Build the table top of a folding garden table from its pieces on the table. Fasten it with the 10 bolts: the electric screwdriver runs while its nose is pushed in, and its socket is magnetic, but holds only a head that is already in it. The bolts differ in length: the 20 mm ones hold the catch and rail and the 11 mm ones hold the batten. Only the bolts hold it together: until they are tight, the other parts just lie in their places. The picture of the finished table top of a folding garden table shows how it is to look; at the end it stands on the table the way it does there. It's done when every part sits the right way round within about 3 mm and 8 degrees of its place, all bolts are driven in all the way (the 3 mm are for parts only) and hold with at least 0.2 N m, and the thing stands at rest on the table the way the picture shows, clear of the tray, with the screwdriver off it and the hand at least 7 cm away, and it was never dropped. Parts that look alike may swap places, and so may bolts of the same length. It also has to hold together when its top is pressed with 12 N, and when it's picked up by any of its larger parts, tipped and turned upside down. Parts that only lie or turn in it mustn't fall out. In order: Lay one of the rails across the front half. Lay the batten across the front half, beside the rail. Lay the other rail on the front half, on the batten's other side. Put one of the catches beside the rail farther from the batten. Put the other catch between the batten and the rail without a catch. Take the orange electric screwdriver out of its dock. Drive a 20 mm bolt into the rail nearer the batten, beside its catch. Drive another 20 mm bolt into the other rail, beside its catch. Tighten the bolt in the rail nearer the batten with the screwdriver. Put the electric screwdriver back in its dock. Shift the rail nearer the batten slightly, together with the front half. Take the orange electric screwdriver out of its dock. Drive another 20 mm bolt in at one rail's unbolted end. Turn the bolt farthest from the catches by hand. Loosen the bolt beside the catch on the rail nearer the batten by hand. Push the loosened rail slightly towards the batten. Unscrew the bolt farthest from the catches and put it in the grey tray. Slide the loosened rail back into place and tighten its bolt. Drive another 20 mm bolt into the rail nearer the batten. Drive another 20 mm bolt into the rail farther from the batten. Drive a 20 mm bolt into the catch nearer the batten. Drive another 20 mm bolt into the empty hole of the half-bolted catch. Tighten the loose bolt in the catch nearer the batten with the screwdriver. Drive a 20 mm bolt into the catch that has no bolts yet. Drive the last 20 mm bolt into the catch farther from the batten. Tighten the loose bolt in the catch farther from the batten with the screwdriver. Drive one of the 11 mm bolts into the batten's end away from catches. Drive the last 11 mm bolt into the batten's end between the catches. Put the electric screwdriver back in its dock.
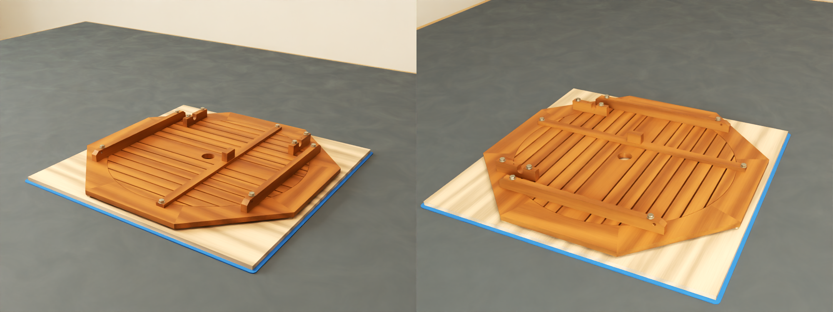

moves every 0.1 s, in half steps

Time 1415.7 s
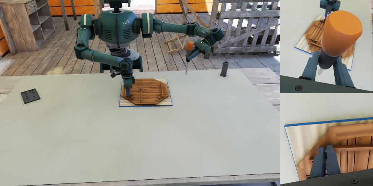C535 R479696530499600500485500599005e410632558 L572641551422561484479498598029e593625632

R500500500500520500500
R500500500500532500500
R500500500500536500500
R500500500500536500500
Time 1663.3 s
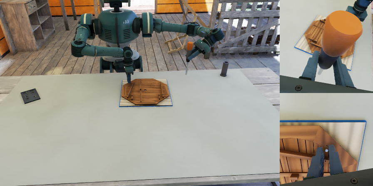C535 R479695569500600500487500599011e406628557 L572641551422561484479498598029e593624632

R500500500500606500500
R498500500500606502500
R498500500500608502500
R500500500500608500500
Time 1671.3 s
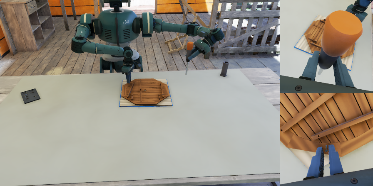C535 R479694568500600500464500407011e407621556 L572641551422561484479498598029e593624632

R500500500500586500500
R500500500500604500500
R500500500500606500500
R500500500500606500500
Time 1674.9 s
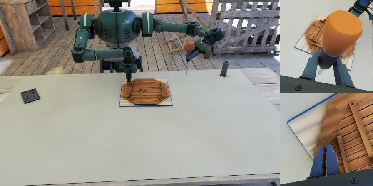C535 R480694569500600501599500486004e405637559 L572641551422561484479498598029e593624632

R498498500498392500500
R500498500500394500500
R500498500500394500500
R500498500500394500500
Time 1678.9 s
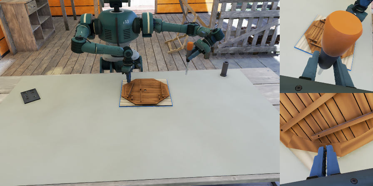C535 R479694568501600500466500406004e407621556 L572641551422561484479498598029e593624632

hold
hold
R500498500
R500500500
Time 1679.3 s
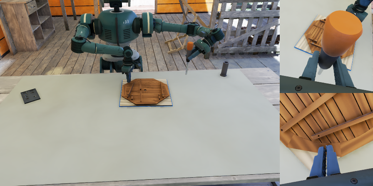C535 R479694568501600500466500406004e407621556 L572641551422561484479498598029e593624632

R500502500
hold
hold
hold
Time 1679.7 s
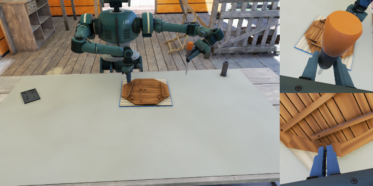C535 R479694568501600500466500406004e407621556 L572641551422561484479498598029e593624632

hold
hold
Re500508500
hold
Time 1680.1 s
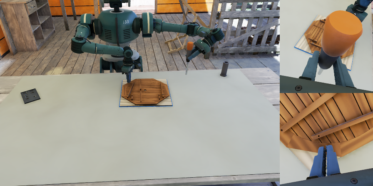C535 R479694568501600500466500406004e407622556 L572641551422561484479498598029e593625632

R500498500500498500514
R500500500500498500507
hold
hold
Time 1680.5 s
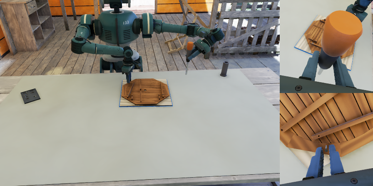C535 R479694568501600500467500406011e407622556 L572641551422561484479498598029e593625632

R500500502500510500500
R498500502500550500500
R498500500500588500500
R500500500500604500500
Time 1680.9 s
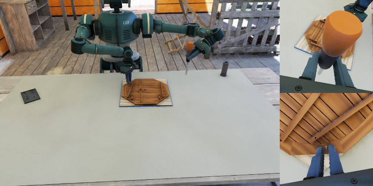C535 R479694568501600500436500423011e406623556 L572641551422561484479498598029e593625632

R502498500500606500500
R500498500500606500500
R500500500500608500500
R500500500500608500500
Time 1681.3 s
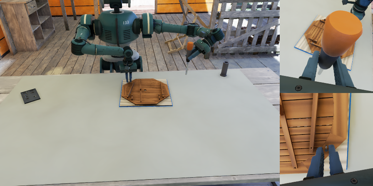C535 R478694568500600499400500493011e406625557 L572641551422561484479498598029e593625632

R500500500500606500500
R498500500500606500500
R498500500500608500500
R500500500500608500500
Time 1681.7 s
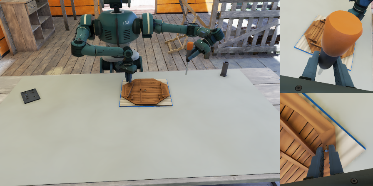C535 R478694569500600499426500567011e406627557 L572641551422561484479498598029e593625632

R500500500500606500500
R500500500500606500500
R500500502498606500500
R500500502498606500500
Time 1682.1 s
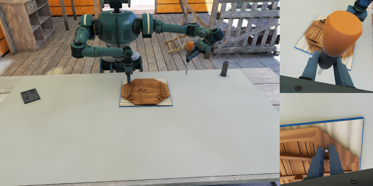C535 R479694569499600499497501600011e405630557 L572641551422561484479498598029e593625632

R500500500500608500500
R500502500500608500500
R500500500500606500500
R500500500500606500500
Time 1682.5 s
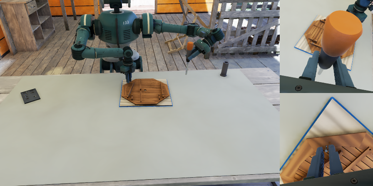C535 R479694569499600500570501572011e405633558 L572641551422561484479498598029e593625632

R500500500500608500500
R500500500500608500500
R500500500500606500500e500524508
R500500500500606500500
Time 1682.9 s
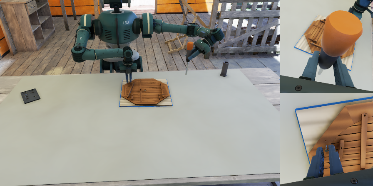C535 R480694569500600501600500499011e405637559 L572641551422561484479498598029e593625632

R498500500500606500500
R500500500500606500500
R500500500500596500500
R500500500500558500500
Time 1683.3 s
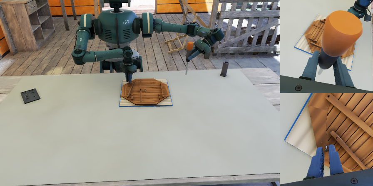C535 R480694568500600501571500430011e404642560 L572641551422561484479498598029e593624632

R500500500500520502488
R500500500
hold
hold
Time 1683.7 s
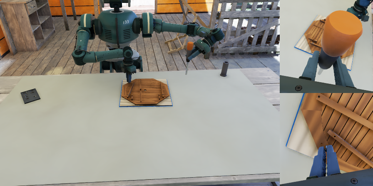C535 R480694568500600501564501424004e405643560 L572641551422561484479498598029e593624632

R500500500500490500500
R500500500500450500500
R500500500500412500500
R500500500500396500500
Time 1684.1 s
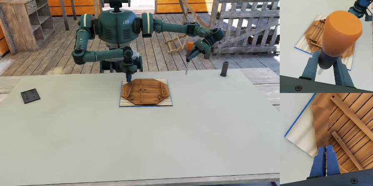C535 R480694569499600501587501450004e405640560 L572641551422561484479498598029e593624632

R500500502500394498500
R500500500500394498500
R500500500500394500500
R500500500500394500500
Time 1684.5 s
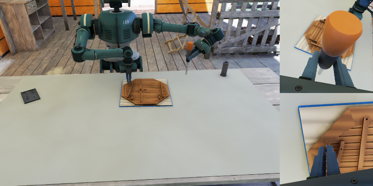C535 R480694569499600500596501528004e405636558 L572641551422561484479498598029e593624632

R500500500500392500500
R500500500500392500500
R500500500500394500500
R500500500500394500500
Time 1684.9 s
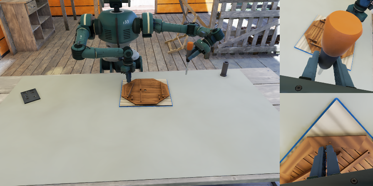C535 R479694570499600500546501589004e405632558 L572641551422561484479498598029e593624632

R500500500500392498500
R500500500500392498500
R500500498500394500500
R500500500500394500500
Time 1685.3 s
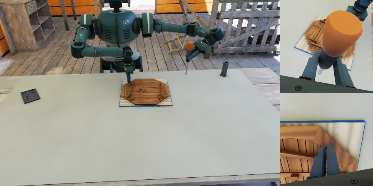C535 R478694569499600500468500595004e405629557 L572641551422561484479498598029e593624632

R500500500500394500500
R500500500500392500500
R500500500500392500500
R500500500500394500500
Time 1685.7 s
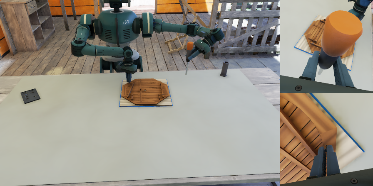C535 R478694569500600499409500542004e406626557 L572641551422561484479498598029e593624632

R500500500500394500500
R500500500500394500500
R500500500500394500500
R500500500500392500500
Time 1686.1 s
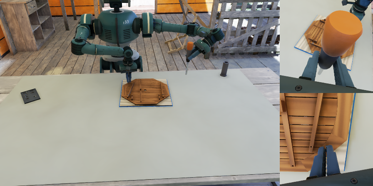C535 R479694568500600499406500465004e406624557 L572641551422561484479498598029e593624632

R500500500500392500500
R500500500500394500500
R500500500500404500500
R500500500500442500500
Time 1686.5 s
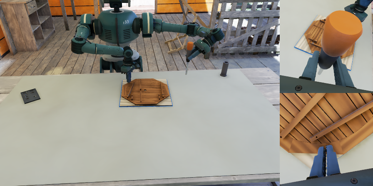C535 R479694568500600500458500409004e407622556 L572641551422561484479498598029e593624632

hold
R500500500500498500500
hold
hold
hold
hold
hold
R500498500
R500496500
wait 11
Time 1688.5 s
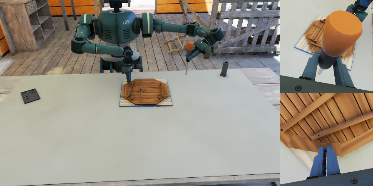C535 R479694568500600500466500406004e407622556 L572641551422561484479498598029e593624632

R500498500
R500500500
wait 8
R500500500500500500514
R500500500500500500507
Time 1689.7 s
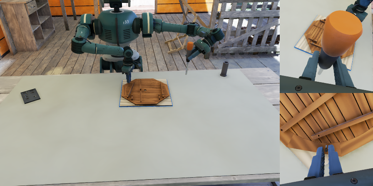C535 R479694568500600500466500406014e407622556 L572641551422561484479498598029e593624632

hold
hold
R500500502500524500500
R500500502500566500500
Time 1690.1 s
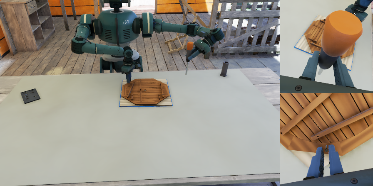C535 R479694568500600500453500412011e407622556 L572641551422561484479498598029e593624632

R500500500500596500500
R498500500500606500500
R498500500500606500500
R500500500500606500500
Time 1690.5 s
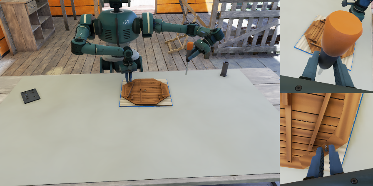C535 R478694568500600500404500470011e406624557 L572641551422561484479498598029e593624632

R500500498500608500500
R500500500500608500500
R500500500500606500500
R500500500500606500500
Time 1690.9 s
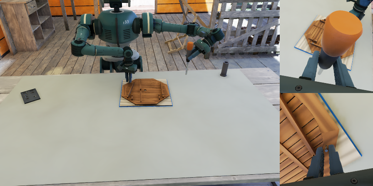C535 R478694569500600500413500549011e406626557 L572641551422561484479498598029e593624632

R500500500498606500500
R500500500498606500500
R500500502500608500500
R500498500500608500500
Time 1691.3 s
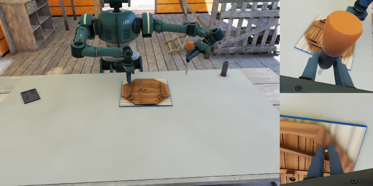C535 R478694569499600499475500597011e405629557 L572641551422561484479498598029e593624632

R500498500500606500500
R500500500500606500500
R498500500500608500500
R500500500500608500500
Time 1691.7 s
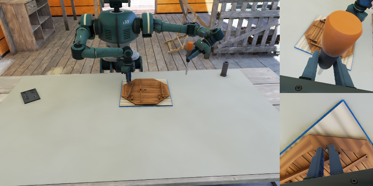C535 R479694569499600500553500585011e405632558 L572641551422561484479498598029e593624632

R500500500500606500500
R500500500498606500500
R500500500498606500500
R500500500500606500500
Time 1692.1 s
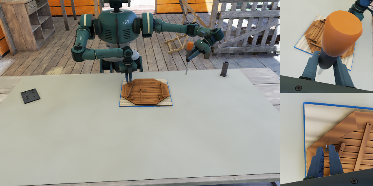C535 R480694569500600500598501522011e405636558 L572641551422561484479498598029e593624632

R500500502500608500500
R498502502500608500500
R500500502500606500500
R500500500500606500500
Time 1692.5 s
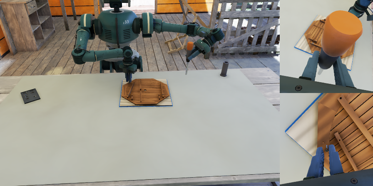C535 R480694569500600500583500444011e404640560 L572641551422561484479498598029e593624632

R500500500500582500500
R500500500500540500500
R500500500500510500488
hold
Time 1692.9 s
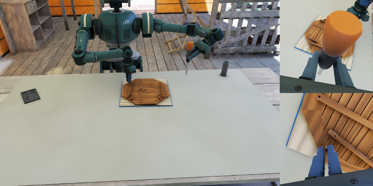C535 R480694568500600500564500424005e404643561 L572641551422561484479498598029e593624632

hold
R500500500500500500500
R500500500500476500500
R500500500500434500500
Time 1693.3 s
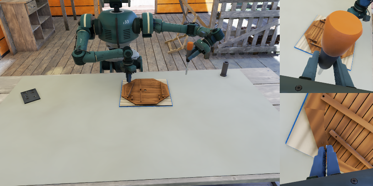C535 R480694569500600500575500433004e405642560 L572641551422561484479498598029e593624632

R500500502500404500500
R500500502500394500500
R500500502500392500500
R500500502500392500500
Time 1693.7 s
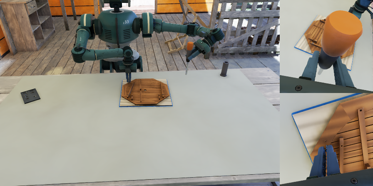C535 R480694569499600500600501506004e405638559 L572641551422561484479498598029e593624632

R500500500500394500500
R500500500502394500500
R500500500502394500500
R500500500500394500500
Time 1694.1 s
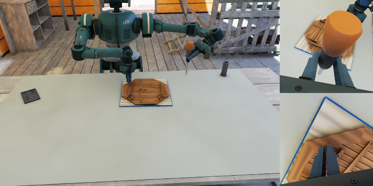C535 R479694569499600500565501576004e405634558 L572641551422561484479498598029e593624632

R500500500500392500500
R500500502500392500500
R500500502500394500500
R500500500500394500500
